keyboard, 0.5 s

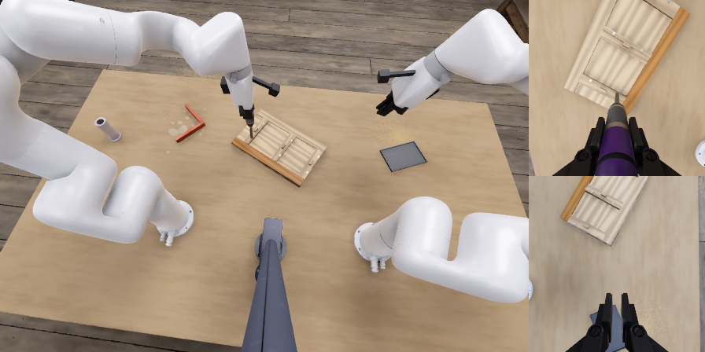R 366 554 480, -35 94 3, 11 0 99, 11. L -53 595 507, 12 99 -1, -12 0 -99, 29. Camera 785, 0 91 41, 100 0 0

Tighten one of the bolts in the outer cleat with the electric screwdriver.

L> a1 f2 s1 x29
